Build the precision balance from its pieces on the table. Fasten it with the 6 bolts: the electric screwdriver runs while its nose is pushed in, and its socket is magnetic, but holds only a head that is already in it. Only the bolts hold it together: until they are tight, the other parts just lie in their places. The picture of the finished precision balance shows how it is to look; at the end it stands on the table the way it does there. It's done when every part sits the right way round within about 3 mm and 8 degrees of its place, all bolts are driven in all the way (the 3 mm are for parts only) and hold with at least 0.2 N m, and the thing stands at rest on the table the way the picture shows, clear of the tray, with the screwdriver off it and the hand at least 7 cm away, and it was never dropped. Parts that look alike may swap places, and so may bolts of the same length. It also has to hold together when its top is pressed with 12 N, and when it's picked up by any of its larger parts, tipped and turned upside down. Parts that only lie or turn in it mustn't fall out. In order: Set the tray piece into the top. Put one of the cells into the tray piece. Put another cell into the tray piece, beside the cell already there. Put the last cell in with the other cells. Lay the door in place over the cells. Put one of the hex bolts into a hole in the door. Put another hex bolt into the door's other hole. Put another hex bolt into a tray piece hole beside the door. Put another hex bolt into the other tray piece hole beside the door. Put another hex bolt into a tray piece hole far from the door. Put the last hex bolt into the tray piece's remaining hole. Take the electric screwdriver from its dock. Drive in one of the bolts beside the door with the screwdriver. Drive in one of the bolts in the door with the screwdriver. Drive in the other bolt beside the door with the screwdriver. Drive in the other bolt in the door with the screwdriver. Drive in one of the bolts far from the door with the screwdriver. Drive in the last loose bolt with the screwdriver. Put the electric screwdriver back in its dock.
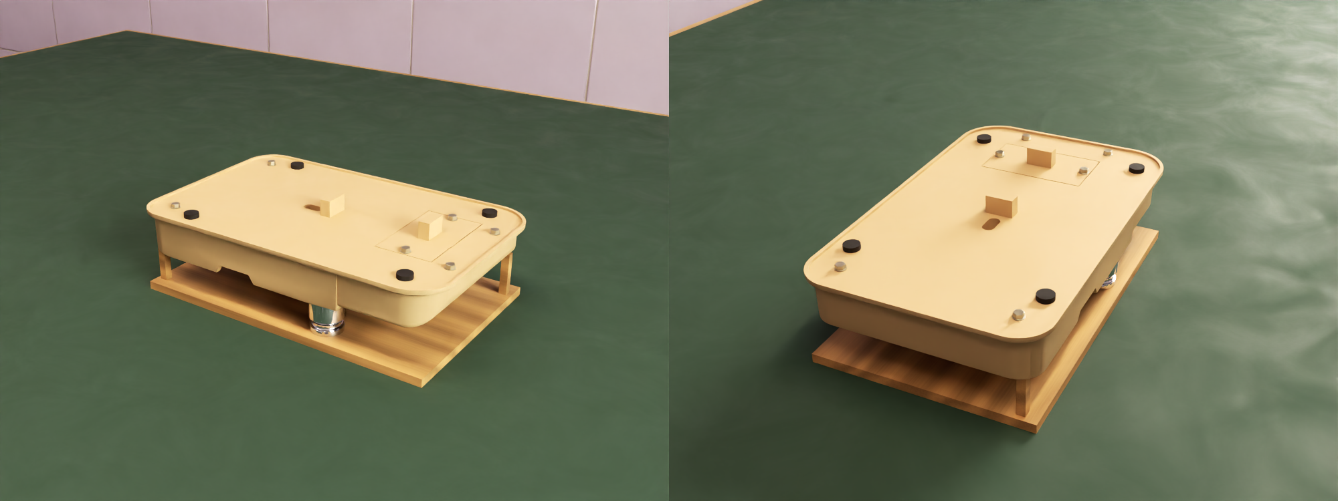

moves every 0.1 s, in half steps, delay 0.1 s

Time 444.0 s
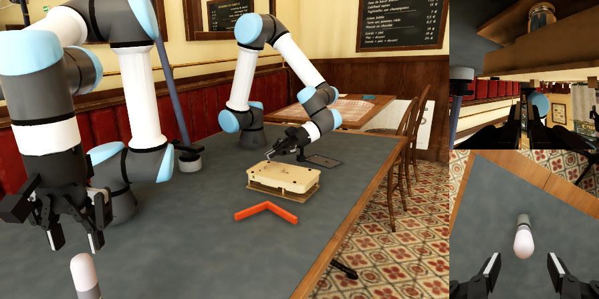C518 R438567351499600501402499519061 L536597520411536474528500404006

hold
L500500500
hold
hold
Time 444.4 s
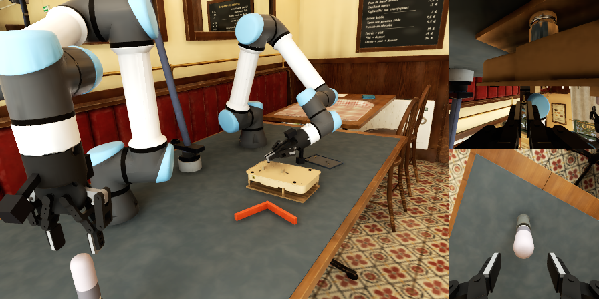C518 R438567351499600501402499519061 L536598520411537473529500404006

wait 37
L500502500
L501506502498500501500
L501510502
L503512500
L503510500
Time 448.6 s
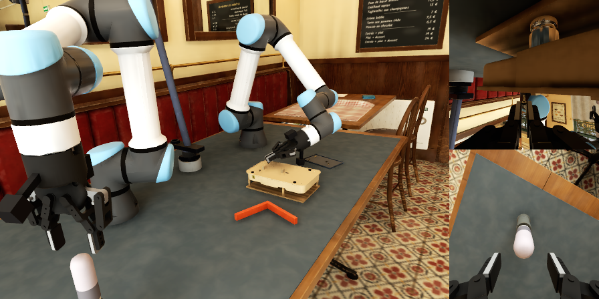C518 R438567351499600501402499519061 L536599521411536473529499404006

L503508500
hold
L500504500
hold
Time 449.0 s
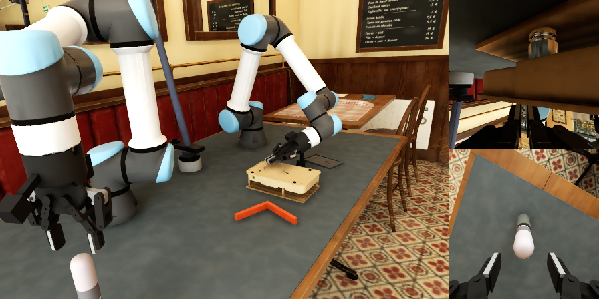C518 R438567351499600501402499519061 L537601521411536473529499404006

L500502500501500502500
L500502500500500503500
L501504502499500506500
L501504502498500507500
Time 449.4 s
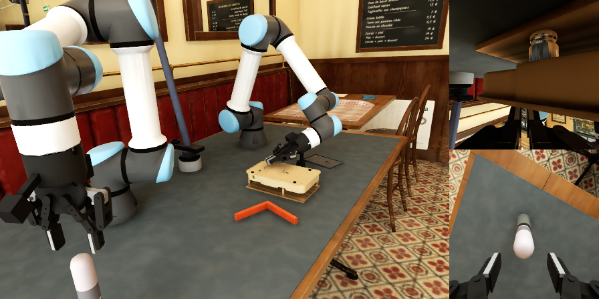C518 R438567351499600501402499519061 L536602521410535473529500404006

L503504500498500507500
L503504500499500506500
hold
L500500500
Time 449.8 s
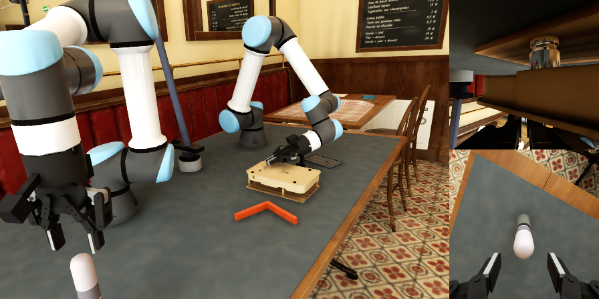C518 R438567351499600501402499519061 L537603521409530473529500404006

hold
hold
hold
hold
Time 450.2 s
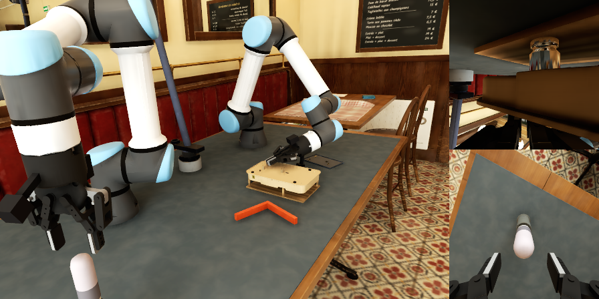C518 R438567351499600501402499519061 L537603521409530473529500404006

hold
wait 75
L500500500500500500515
L500500500500500500505
hold
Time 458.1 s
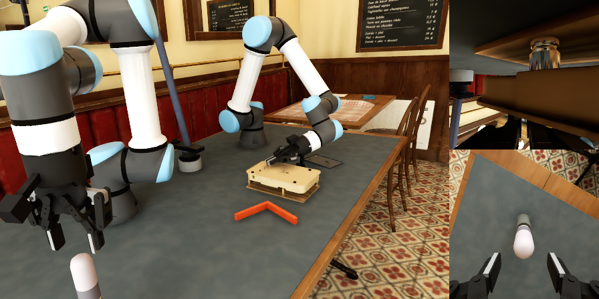C518 R438567351499600501402499519061 L537603521409530473529500404006

hold
L500498500
L500490500
L503480500499500498511
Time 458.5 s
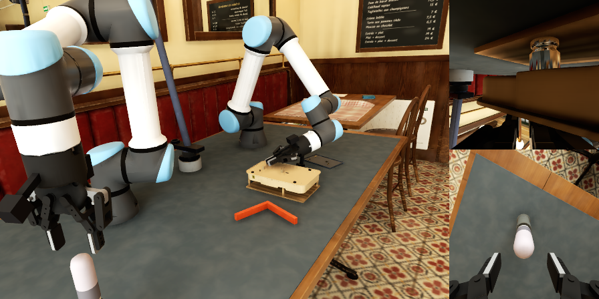C518 R438567351499600501402499519061 L537602521409530473529500404011

L511472504501500494500
L524470512504500489500
L547484525509498475500
L569504537512496460500
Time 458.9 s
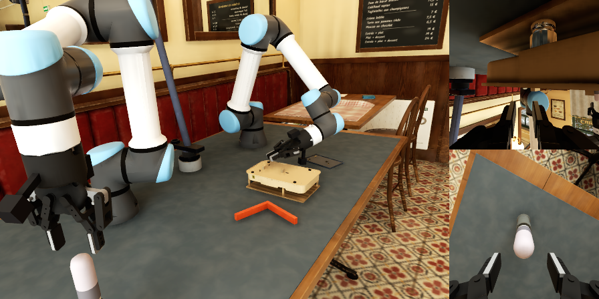C518 R438567351499600501402499519061 L539597522410534473529500404022

L581514546514496456500
L588518548516496452500
L589520550516494452500
L591520549518494451500
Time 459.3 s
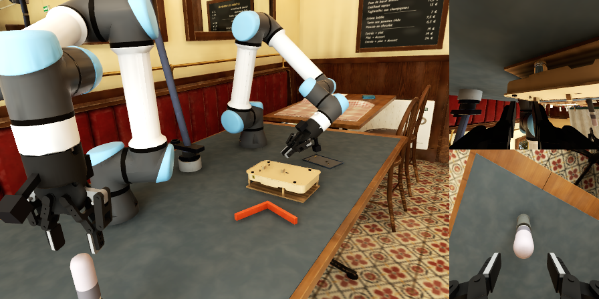C518 R438567351500600501402499519061 L556599531426562475532500405022

L592520550518496451500
L591518549519496453500
L591520549519496453500
L591522549520496451500
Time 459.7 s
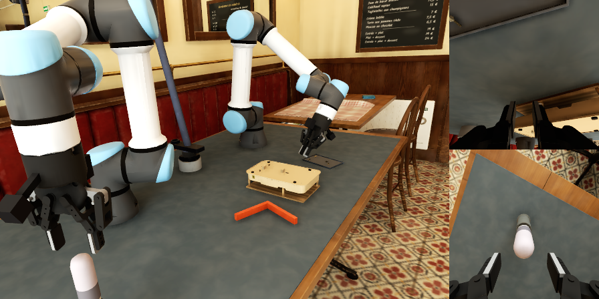C518 R438567351500600501402499519061 L576603542453586482536500407022

L589518550520494451500
L587516547520494454500
L573518539518496461500
L553522530514498469500
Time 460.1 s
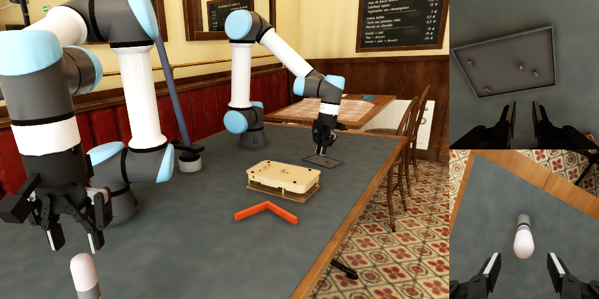C518 R438567351500600501402499519061 L596607553485599494540500408022

L528524516508500481500
L509522505504500492500
L502514499
hold
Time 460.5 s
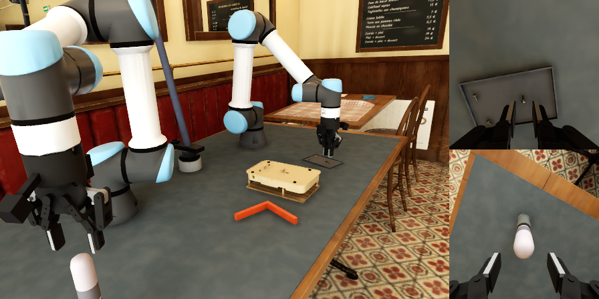C518 R438567351499600501402499519061 L603612557499600500541500409022

hold
hold
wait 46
L498502501500500500488
L497508502500498500500
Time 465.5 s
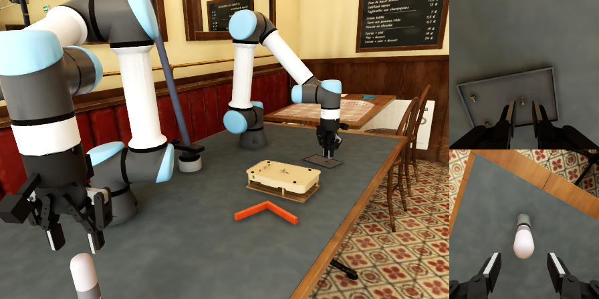C518 R438567351499600501402499519061 L603612557500600500541500409022

L494514502
L496518501500498497500
L497520500500498497500
L497518500
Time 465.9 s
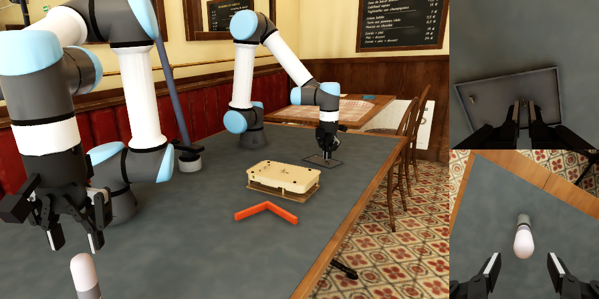C518 R438567351499600501402499519061 L602615557500600500542500409010

L500514500
L500510500
L500506500500500500490
hold
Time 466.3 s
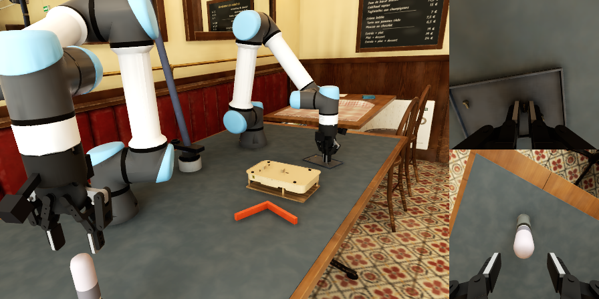C518 R438567351499600501402499519061 L602618557501600501543500409010

hold
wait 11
L500502503
L501500504500500500515
L501500504500500500508
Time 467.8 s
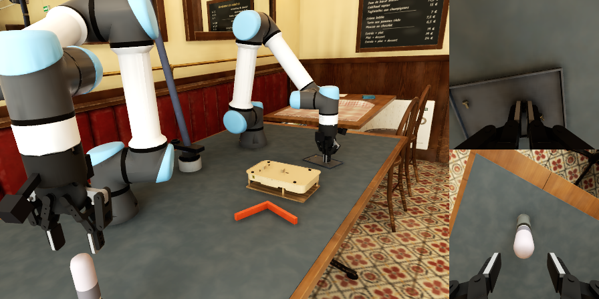C518 R438567351499600501402499519061 L602618557501600500543500410006

hold
hold
hold
L500496500
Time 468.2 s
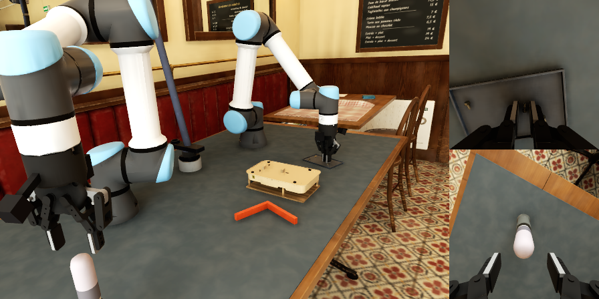C518 R438567351499600501402499519061 L602618558501600500543500409014

L499488498500500500508
L495480496
L489474496
L486478495
